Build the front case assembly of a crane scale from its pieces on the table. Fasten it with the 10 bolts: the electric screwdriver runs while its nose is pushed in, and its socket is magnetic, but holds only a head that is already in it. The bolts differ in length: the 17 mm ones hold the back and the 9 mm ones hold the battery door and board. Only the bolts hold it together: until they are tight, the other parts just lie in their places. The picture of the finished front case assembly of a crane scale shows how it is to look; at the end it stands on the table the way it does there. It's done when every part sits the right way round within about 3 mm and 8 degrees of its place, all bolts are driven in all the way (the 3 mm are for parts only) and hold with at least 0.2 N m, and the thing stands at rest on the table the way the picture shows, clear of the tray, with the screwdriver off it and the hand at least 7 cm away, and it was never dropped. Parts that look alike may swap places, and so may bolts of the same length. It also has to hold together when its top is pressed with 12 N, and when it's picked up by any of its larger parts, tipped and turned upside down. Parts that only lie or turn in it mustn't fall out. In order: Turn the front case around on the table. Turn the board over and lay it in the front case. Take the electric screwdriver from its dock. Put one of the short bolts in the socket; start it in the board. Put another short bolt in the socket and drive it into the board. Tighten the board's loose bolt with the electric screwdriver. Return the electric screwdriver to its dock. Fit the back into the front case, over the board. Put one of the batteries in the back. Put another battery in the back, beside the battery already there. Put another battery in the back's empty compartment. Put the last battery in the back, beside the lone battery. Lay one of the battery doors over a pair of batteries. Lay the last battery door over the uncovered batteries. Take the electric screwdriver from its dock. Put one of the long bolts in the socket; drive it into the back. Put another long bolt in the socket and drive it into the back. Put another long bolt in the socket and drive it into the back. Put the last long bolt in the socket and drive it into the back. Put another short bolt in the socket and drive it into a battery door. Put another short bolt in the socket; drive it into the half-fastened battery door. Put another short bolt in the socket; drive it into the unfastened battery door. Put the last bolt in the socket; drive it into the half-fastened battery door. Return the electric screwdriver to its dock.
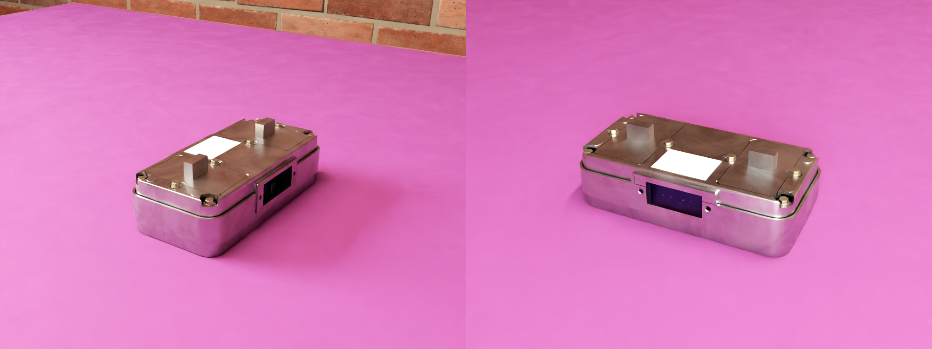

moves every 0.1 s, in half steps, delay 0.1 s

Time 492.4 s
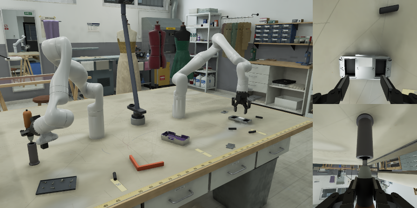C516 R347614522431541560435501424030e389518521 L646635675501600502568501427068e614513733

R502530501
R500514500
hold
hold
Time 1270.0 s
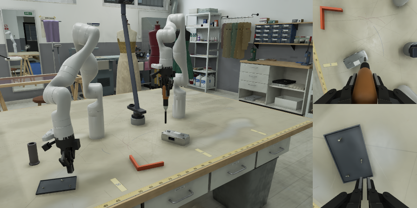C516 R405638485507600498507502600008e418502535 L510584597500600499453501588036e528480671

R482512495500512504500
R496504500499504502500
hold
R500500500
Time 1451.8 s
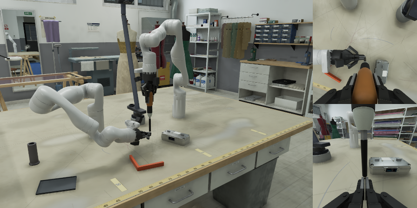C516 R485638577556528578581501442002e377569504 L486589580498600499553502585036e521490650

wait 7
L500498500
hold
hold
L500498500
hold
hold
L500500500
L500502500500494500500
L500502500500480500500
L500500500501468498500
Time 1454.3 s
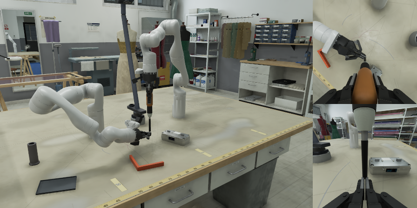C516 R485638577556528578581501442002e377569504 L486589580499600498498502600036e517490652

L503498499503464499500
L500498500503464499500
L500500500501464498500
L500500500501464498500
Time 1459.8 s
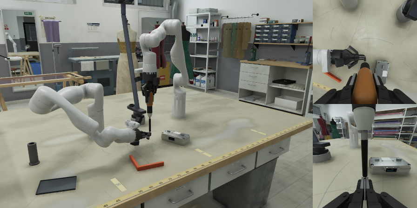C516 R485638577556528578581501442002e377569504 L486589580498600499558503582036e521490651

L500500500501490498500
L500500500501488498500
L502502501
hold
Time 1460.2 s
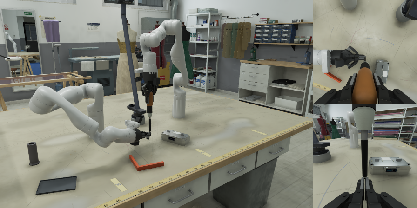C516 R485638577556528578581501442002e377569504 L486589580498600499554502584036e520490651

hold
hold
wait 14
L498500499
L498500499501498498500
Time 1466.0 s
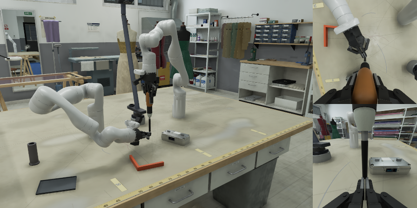C516 R485638577556528578581501442002e377569504 L487589579500600498454502589036e512491652

L500500500500536500500
L500498500500538500500
L500498500501536498500
L502500501500536500500
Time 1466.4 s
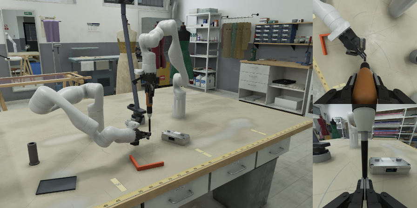C516 R485638577556528578581501442002e377569504 L486589579499600498475502597036e514491652

L502498501500536500500
L499498502501536498500
L500500500501536498500
L500500500500536500500
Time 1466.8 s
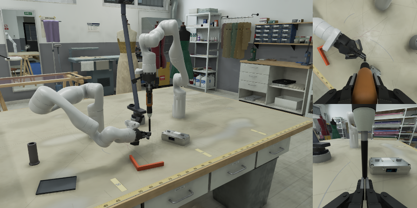C516 R485638577556528578581501442002e377569504 L486589580499600498506502600036e516491651

L502500501500536500500
L499498502500536500500
L500498500500536500500
L500498500500536500500
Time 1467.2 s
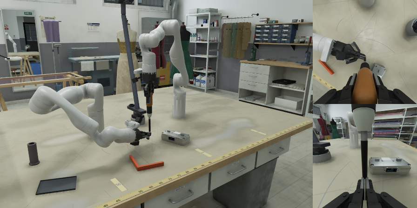C516 R485638577556528578581501442002e377569504 L486589580498600499532502595036e518491650

L500498500500536500500
L500500500500536500500
L502500501500528500500
L500500500500506500500
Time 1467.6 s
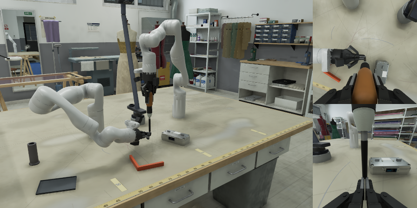C516 R485638577556528578581501442002e377569504 L486589580498600499556502583036e520491650

L500498500500490500500
L500500500501490498500
hold
hold
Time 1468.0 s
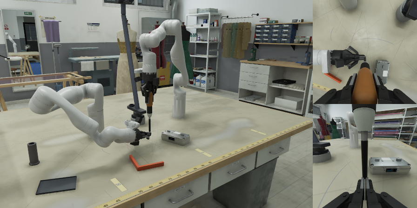C516 R485638577556528578581501442002e377569504 L486589580498600499554502584036e519491650

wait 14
L500502500
hold
hold
hold
hold
hold
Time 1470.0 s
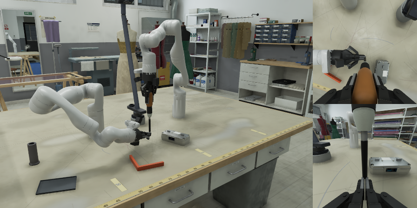C516 R485638577556528578581501442002e377569504 L486589580498600499554502584036e519491650

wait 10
L500498500
L500498500500494500500
L500498500500480500500
L500498500500468500500
L500498500500464500500
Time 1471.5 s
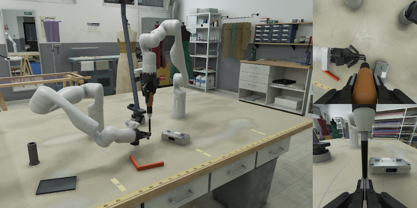C516 R485638577556528578581501442002e377569504 L486589580498600499542502591036e519491650

L500500500500464500500
L498500499500464500500
L498498499501464498500
L500498500501464498500
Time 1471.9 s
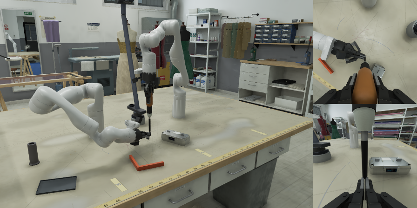C516 R485638577556528578581501442002e377569504 L486589580499600499516501599036e517491651

L501500498500464500500
L500500500500464500500
L498500499500464500500
L500498500500464500500
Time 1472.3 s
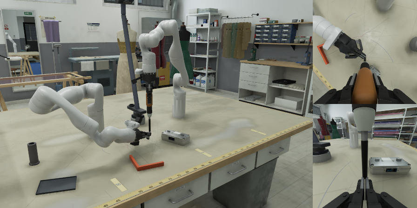C516 R485638577556528578581501442002e377569504 L486589579499600498489502599036e515491652

L501498498500464500500
L500500500500464500500
L500500500500464500500
L500500500500462500500
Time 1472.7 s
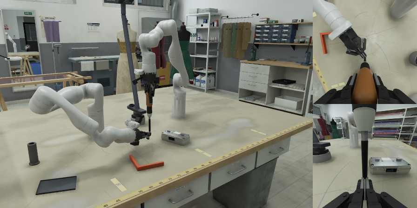C516 R485638577556528578581501442002e377569504 L487589579499600498462501593036e513491652

L500498500500464500500
L500500500500478500500
L500500500500500500500
L500500500500512500500
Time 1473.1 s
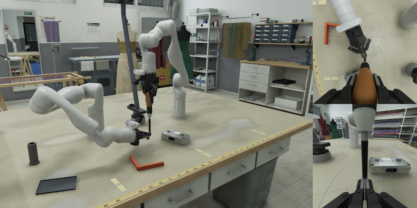C516 R485638577556528578581501442002e377569504 L487589579500600498448502586036e512491652

L500500500
hold
hold
hold
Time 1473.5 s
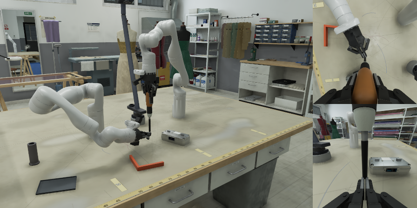C516 R485638577556528578581501442002e377569504 L487589579500600498452502587036e512491652

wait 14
L500498500500510500500
L500498500500526500500
L500498500500534500500
L500498500500536500500
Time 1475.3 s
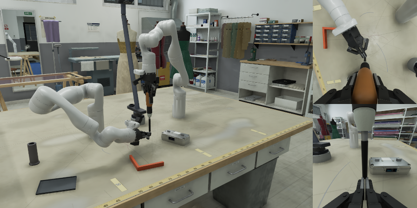C516 R485638577556528578581501442002e377569504 L487589579499600498463501593036e513491652

L500500500500536500500
L500500500500536500500
L500498500500536500500
L499498502500536500500
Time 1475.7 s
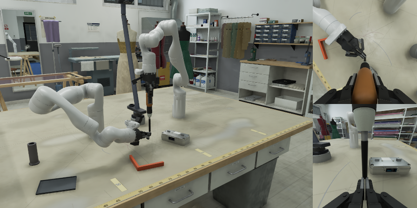C516 R485638577556528578581501442002e377569504 L486589579499600499486501599036e515491651

L499498502500536500500
L502500501500536500500
L500500500500536500500
L500498500500536500500
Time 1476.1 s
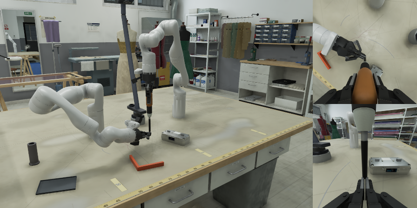C516 R485638577556528578581501442002e377569504 L486589580498600499516502599036e517491651

L500498500500536500500
L502500501500536500500
L500498500500536500500
L499498502500536500500
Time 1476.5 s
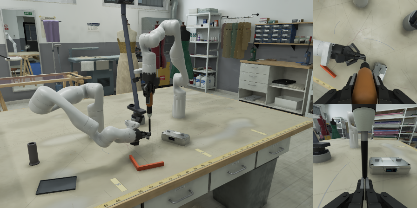C516 R485638577556528578581501442002e377569504 L486589580498600499542502591036e519491650

L500500500500534500500
L502500501500516500500
L500498500500494500500
L500500500500488500500
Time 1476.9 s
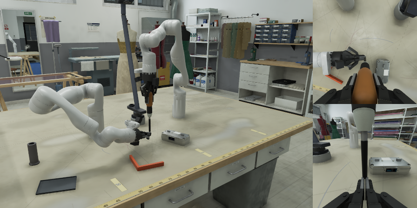C516 R485638577556528578581501442002e377569504 L486589580498600499557502582036e520491650

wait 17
L500502500
hold
hold
hold
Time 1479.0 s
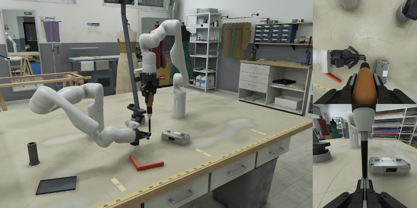C516 R485638577556528578581501442002e377569504 L486589580498600499554502584036e520491650

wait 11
L500498500
L500498500500492500500
L500498500500478500500
L500498500500468500500
L498498499500464500500
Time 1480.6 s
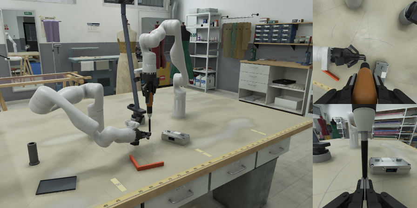C516 R485638577556528578581501442002e377569504 L486589580498600499541502591036e519491650

L498500499500462500500
L500500500500464500500
L500500500500464500500
L500498500500464500500
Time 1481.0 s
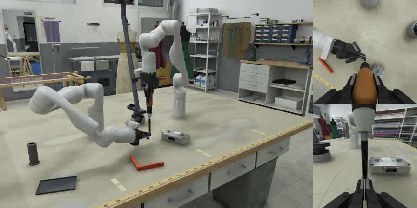C516 R485638577556528578581501442002e377569504 L486589580499600498515502599036e517491651

L501498498500464500500
L498500499500464500500
L500500500500464500500
L500500500500464500500
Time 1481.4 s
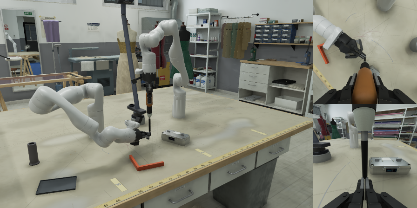C516 R485638577556528578581501442002e377569504 L486589579499600498487502599036e515491652

L501498498500464500500
L499498497501464498500
L500500500500464500500
L502500501500464500500
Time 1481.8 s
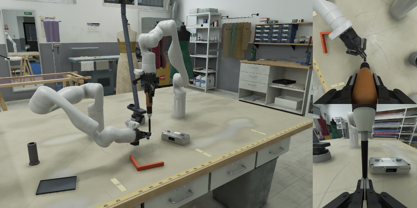C516 R485638577556528578581501442002e377569504 L486589579500600498461501592036e513491652

L500498500500464500500
hold
L500500500500504500500
L502500501500512500500
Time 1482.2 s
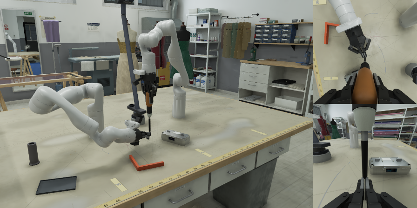C516 R485638577556528578581501442002e377569504 L486589579500600498449501586036e512491652

L502500501500508500500
L500500500
hold
hold
